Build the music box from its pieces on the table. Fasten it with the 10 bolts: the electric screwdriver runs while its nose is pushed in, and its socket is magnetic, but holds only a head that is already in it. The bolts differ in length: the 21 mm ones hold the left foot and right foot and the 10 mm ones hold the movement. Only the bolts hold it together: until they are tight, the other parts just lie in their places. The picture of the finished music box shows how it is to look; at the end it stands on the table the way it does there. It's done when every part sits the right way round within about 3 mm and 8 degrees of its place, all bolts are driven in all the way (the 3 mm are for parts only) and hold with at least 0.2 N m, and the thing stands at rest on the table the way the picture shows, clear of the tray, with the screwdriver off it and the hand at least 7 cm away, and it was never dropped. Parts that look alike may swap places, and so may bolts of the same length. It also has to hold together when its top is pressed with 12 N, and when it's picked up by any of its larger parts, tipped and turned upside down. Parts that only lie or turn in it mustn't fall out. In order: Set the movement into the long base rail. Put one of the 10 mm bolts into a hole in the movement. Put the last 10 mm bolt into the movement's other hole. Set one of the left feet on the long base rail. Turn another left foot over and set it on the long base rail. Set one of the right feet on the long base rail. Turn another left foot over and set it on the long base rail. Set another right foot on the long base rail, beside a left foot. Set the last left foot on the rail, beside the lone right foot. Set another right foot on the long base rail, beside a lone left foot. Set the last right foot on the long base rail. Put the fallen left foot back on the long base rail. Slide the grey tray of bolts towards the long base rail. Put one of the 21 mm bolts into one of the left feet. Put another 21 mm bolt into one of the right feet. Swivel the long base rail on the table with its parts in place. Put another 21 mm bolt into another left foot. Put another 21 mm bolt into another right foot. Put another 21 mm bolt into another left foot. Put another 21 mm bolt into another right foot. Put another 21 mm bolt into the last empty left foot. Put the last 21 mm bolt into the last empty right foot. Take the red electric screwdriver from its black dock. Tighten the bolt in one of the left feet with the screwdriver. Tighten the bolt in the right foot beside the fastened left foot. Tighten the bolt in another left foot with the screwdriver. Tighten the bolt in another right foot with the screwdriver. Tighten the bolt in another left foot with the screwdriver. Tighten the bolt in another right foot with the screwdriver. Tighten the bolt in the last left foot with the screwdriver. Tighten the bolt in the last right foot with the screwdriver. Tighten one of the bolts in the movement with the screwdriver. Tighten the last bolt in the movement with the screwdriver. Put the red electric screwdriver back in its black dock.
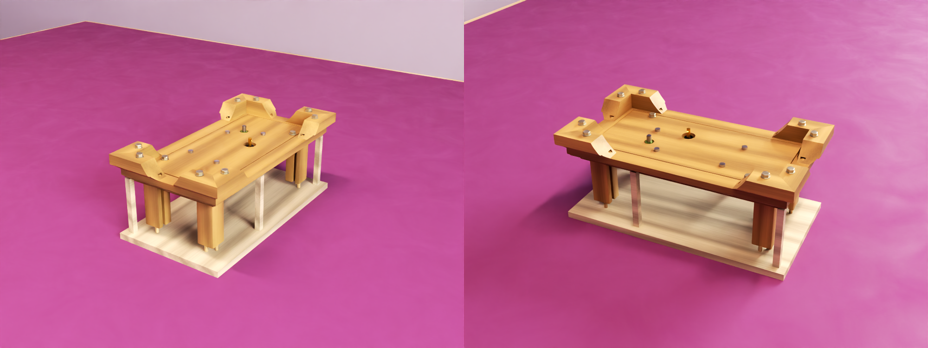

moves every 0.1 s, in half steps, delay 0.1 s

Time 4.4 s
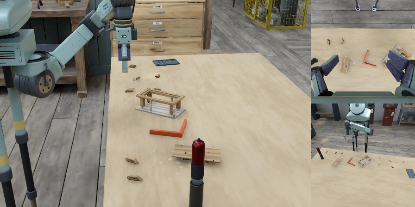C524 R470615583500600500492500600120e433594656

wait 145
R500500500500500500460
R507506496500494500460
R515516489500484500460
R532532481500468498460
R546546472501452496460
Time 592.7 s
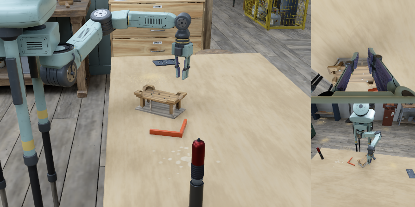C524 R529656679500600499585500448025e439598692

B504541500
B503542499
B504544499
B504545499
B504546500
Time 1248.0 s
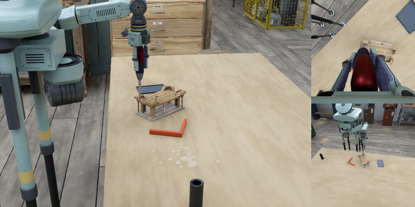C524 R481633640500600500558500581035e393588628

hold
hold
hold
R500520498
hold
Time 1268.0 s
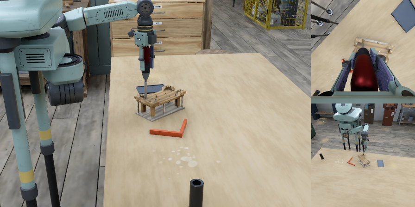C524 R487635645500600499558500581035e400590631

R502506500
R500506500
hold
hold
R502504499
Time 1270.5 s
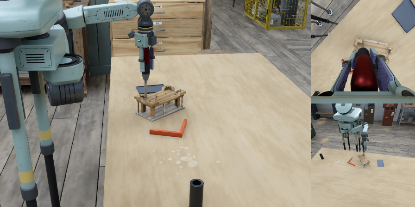C524 R487636645499600500558500582035e400587629

hold
hold
hold
hold
hold
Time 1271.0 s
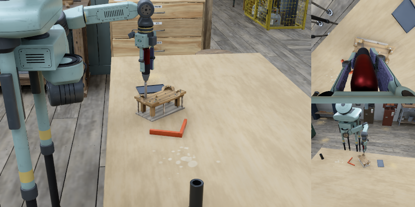C524 R488636645499600500558500582035e400587629

hold
hold
hold
hold
hold
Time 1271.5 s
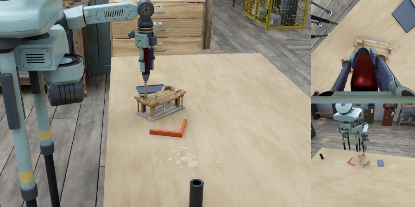C524 R488636645499600500558500582035e400587629

hold
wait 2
R502506499
R502510500
R502514500
R501518502
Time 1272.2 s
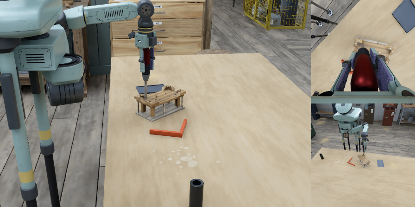C524 R488637645499600500558500582035e400588629

R501520502
R502520500
hold
R500520500
R500520500
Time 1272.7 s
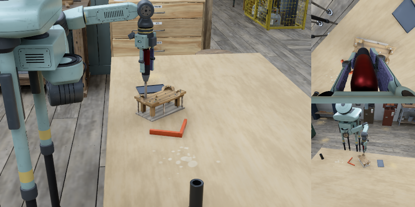C524 R487637645499600500558500582035e400588629

hold
R502522500
hold
hold
hold
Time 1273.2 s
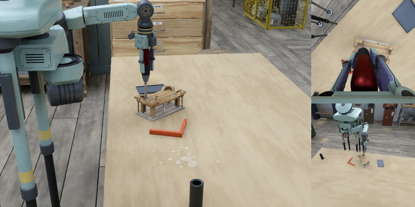C524 R487637645500600500558500582035e400588629

hold
R503522503
hold
hold
R502522500
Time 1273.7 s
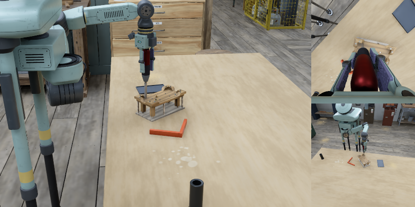C524 R487637645499600500558501582035e400588630

hold
hold
hold
hold
hold
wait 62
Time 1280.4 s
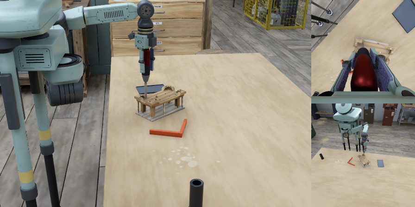C524 R487637645499600500558501581035e400588630

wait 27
R502518500
R502510500
R504504499500500500500
R512500495503500505500e519506507
R521498491505500512500e540510514
R527502490506500516500
R529506491506500518500e560494509
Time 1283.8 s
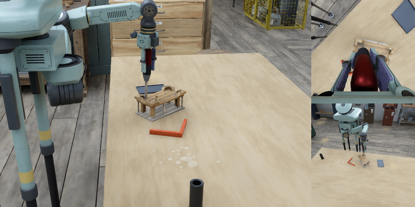C524 R490637644492600503558502582035e408587631

R528508488508500518500e562500509
R530508487508500518500
R530510489508500518500
R532510489508500518500e567508503
R530512489508500518500
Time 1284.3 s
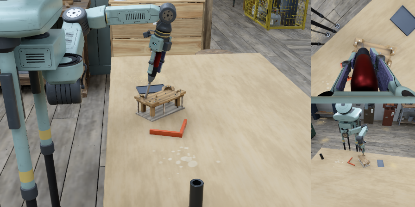C524 R497638641473596510556507582035e426586632

R525512492506500516500
R518508494504500509500
R509504496501502502500
R505502497
R504498499
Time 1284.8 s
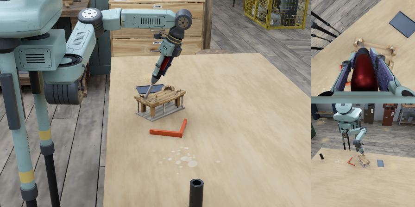C524 R502639640461591515556510582035e435587631

R504496499
R504488501
R504474501499500496500e500498500
R510458509495500488500
R518446519491500477500
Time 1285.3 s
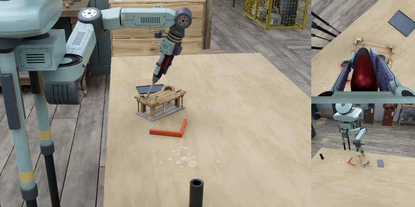C524 R503636640465592514556509582035e434586631

R531448533489498470500e483512508
R546464538488498466500
R563484543488500466500
R570494542489500468500
R556504533492500475500
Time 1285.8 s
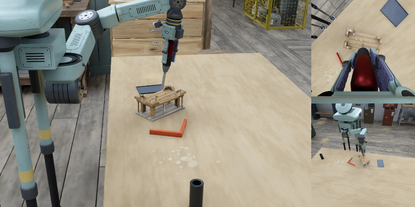C524 R515627649491600503558503582035e435591633

R530520520496500484500
R510528509
R501528504
R501518502
hold
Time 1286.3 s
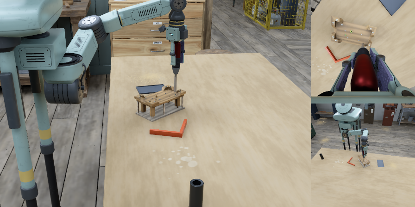C524 R520633653500600500558500582035e435595634

hold
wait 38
R500498500
R500502500
R500504502
R500504502
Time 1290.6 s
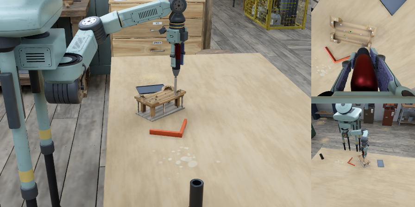C524 R520634653500600500558500582035e435596634

R500502500
hold
R500500500
hold
hold
